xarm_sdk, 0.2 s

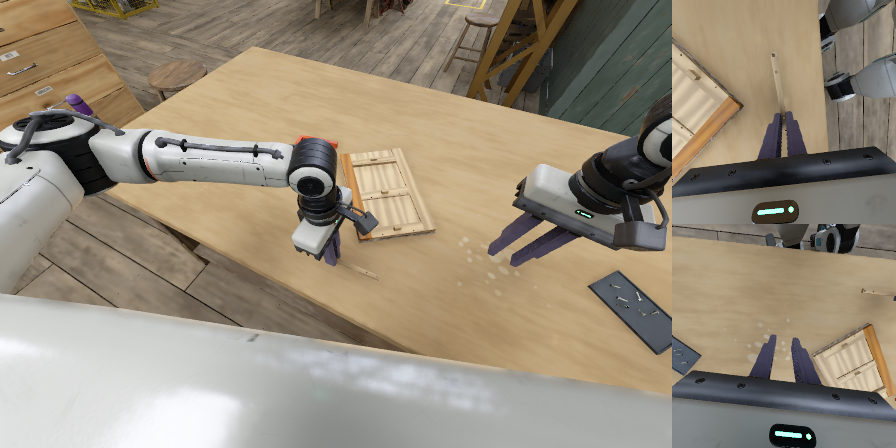R 374 -266 142, 1 6 -100, 39 92 6, 28. L 368 49 47, -1 -9 -100, -94 33 -2, 9. Base. Camera 140 10 532, 54 8 -84, 14 -99 0
right.set_servo_cartesian([374.2, -265.5, 142.3, 176.8, -0.8, 156.8])
right.set_gripper_position(189)
left.set_servo_cartesian([367.7, 49.2, 46.8, -178.9, -5.1, -109.4])
left.set_gripper_position(59)
base.move(0.0, 0.0, 0.0)

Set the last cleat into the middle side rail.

right.set_servo_cartesian([378.1, -259.8, 154.3, 173.3, -3.7, 140.9])
left.set_servo_cartesian([375.2, 31.9, 78.1, -177.2, -19.4, -108.3])
left.set_gripper_position(0)
